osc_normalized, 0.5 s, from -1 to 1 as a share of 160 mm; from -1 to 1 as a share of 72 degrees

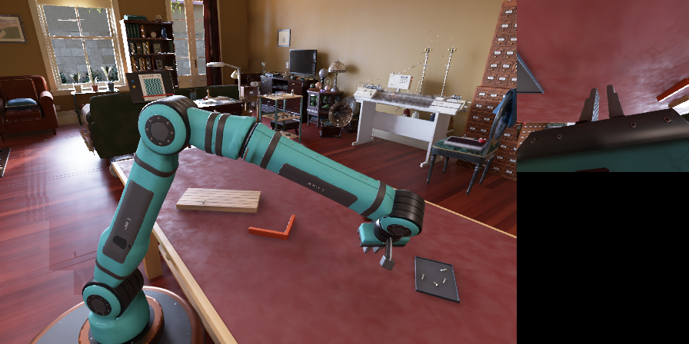R 328 -725 56, 52 21 -83, -38 93 0, 16. Base. Camera -438 -710 578, 85 36 -38, 39 -92 0

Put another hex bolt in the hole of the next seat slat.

[-0.152, -0.669, -0.013, 0.063, -0.137, 0.051, 0.71, 0.000, 0.000, 0.000]
